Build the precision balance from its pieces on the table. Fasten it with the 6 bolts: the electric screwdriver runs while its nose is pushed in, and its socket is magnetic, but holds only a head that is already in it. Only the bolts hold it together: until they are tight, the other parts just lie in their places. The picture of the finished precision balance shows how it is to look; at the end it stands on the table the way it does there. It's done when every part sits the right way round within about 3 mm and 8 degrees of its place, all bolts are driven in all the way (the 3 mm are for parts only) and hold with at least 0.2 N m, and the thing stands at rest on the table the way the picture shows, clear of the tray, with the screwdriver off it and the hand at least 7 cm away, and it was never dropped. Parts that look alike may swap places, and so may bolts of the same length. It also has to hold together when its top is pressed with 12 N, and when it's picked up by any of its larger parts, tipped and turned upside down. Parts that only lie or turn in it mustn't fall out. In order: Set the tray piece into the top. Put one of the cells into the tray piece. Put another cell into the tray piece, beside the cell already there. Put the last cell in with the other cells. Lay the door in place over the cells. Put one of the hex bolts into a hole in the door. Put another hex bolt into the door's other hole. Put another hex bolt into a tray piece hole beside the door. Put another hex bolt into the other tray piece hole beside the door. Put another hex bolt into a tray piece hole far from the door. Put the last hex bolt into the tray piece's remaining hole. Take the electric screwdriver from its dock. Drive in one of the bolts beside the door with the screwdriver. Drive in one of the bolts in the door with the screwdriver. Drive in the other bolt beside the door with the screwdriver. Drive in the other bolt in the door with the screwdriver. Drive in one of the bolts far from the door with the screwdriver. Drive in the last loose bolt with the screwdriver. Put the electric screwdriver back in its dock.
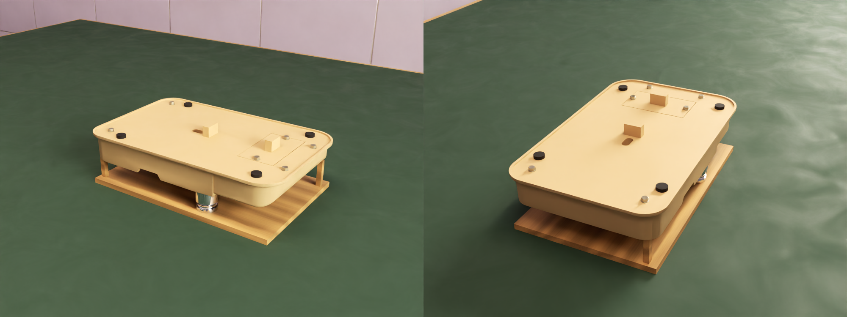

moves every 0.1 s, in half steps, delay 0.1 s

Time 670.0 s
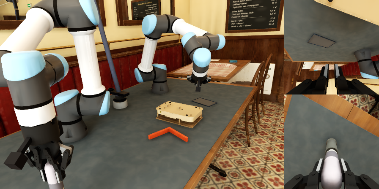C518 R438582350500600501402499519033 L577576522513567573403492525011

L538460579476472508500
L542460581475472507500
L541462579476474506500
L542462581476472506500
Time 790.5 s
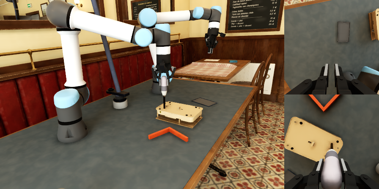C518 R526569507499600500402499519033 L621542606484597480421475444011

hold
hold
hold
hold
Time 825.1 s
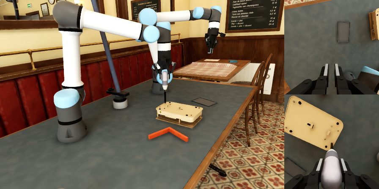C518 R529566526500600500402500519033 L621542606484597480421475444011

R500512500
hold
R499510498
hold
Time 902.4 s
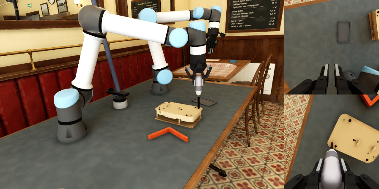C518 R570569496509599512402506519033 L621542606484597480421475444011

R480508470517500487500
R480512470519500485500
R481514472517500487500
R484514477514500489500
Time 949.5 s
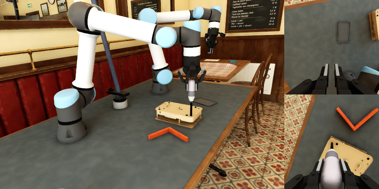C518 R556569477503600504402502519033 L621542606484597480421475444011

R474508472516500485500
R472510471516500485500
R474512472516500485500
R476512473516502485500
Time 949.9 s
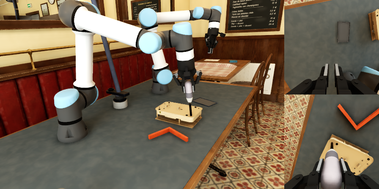C518 R551569471516597518403512520033 L621542606484597480421475444011

R477514477515500486500
R481516479513500487500
R486514485509500493500
R493510491505500496500
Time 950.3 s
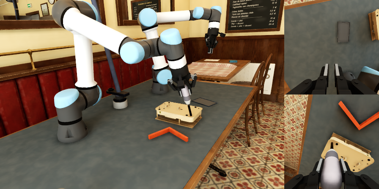C518 R546572466528591531405522522033 L621542606484597480421475444011

R495504496
R498500497498500501500
R498496497
R496490495
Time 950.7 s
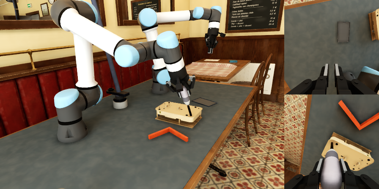C518 R545572465531589534406524523033 L621542606484597480421475444011

R497478500495500504500
R500470500495500504500
R496476495496500505500
R490486487
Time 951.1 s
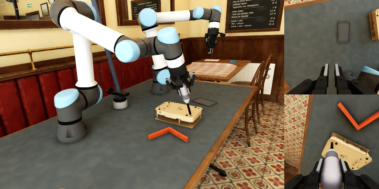C518 R545568465528590532405522522033 L621542606484597480421475444011

R475492471498500501500
R460492455497500502500
R446492443495500504500
R437490435495500506500
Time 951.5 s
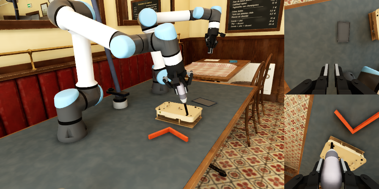C518 R539566459527592530405520522033 L621542606484597480421475444011

R435488429495500506500
R435486426495500506500
R435486426495500506500
R433486426493500508500
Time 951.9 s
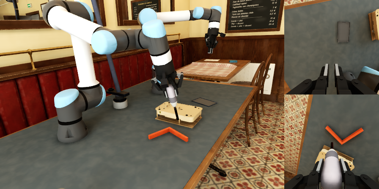C518 R525564444523593527404518522033 L621542606484597480421475444011

R433488426492500506500
R431488424494500505500
R433490426495500506500
R433490426493500508500
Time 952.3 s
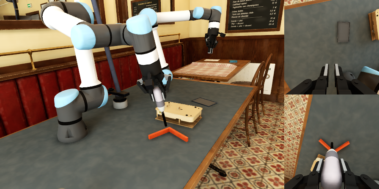C518 R510561428520595523403515521033 L621542606484597480421475444011

R433490426493500508500
R432490429495500506500
R434492427495500506500
R437494428493500508500
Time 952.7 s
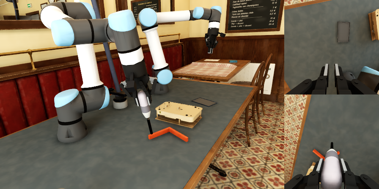C518 R496559412516597519403512520033 L621542606484597480421475444011

R437494428493500508500
R435492426494500505500
R434490425494500505500
R434490427493500508500
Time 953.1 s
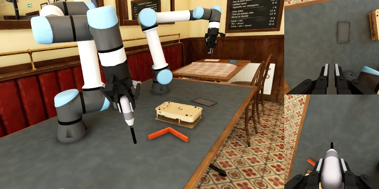C518 R481558396512598515402509520033 L621542606484597480421475444011

R431490427493500508500
R431490427494500505500
R433490423494500505500
R436490423493500508500
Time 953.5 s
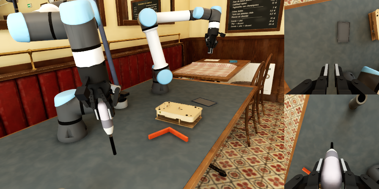C518 R466556380509599511402506519033 L621542606484597480421475444011

R434490425493500508500
R433488423494500505500
R435488426494500505500
R435490429495500506500
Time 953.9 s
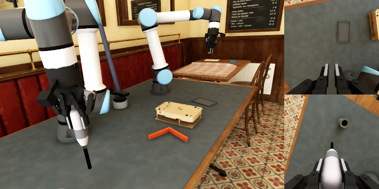C518 R452554364505600507402503519033 L621542606484597480421475444011

R441492440494500505500
R452494454495500504500
R472502474497500502500
R491510489
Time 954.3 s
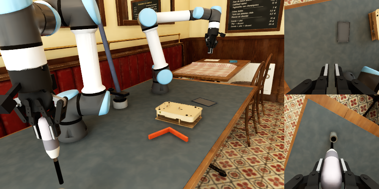C518 R439552351502600504402501519033 L621542606484597480421475444011

R500508497498500501500
R500502500
hold
L500500500
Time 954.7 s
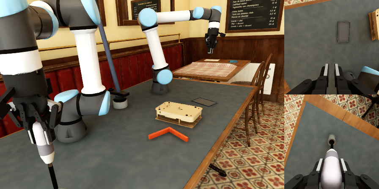C518 R438554349501600503402500519033 L621542606484597480421475444011

hold
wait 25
R500500500
R500506500
R500518500
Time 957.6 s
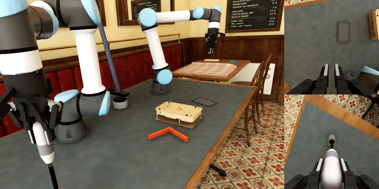C518 R438554349501600503402500519033 L621542606484597480421475444011

R500536500
R502550499
R502562499
R502564499
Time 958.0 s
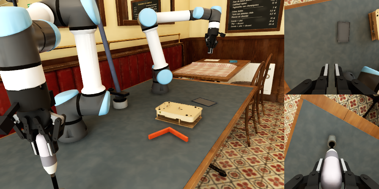C518 R438563349501600503402500519033 L621542606484597480421475444011

R503560500
R503552500500500500500
R502540499
R500524500
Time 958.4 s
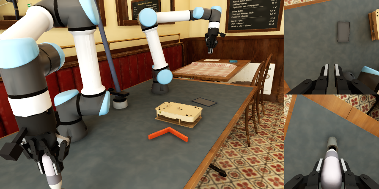C518 R439577349501600503402500519033 L621542606484597480421475444011

R500518500
R500516500
R500510500
R500510500
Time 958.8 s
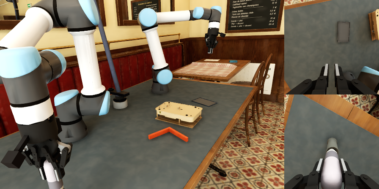C518 R439580349501600503402500519033 L621542606484597480421475444011

hold
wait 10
R500512500500500500522
hold
hold
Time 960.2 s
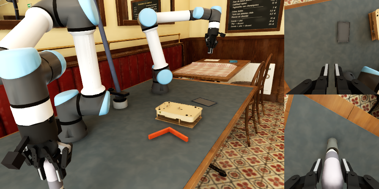C518 R439581349501600504402500519055 L621542606484597480421475444011

hold
R500496500
R502492499
R502480499
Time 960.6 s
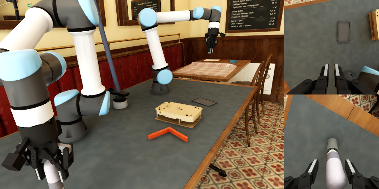C518 R439581349501600503402500519055 L621542606484597480421475444011

R501466502
R500454503
R497446502
R497444502
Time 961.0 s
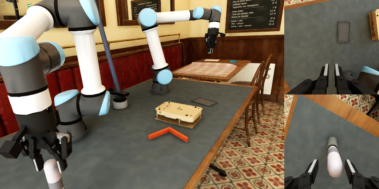C518 R439573349501600503402500519055 L621542606484597480421475444011

R500446503
R501460502
R500474500
R500486500
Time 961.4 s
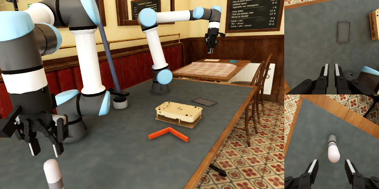C518 R438563349501600503402500519055 L621542606484597480421475444011

hold
R502498499
hold
hold
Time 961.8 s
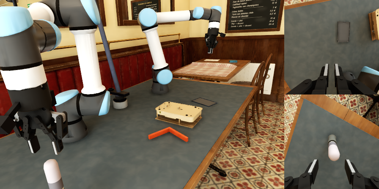C518 R439561349501600503402500519055 L621542606484597480421475444011

hold
hold
hold
hold
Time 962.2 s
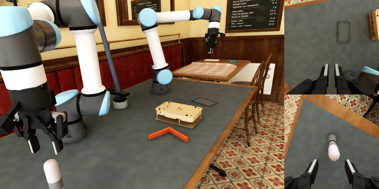C518 R439561349501600503402500519055 L621542606484597480421475444011

hold
hold
hold
hold
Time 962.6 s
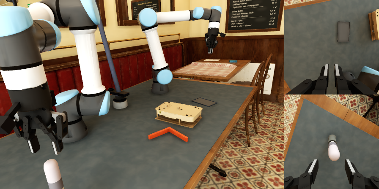C518 R439562349501600503402500519055 L621542606484597480421475444011

done
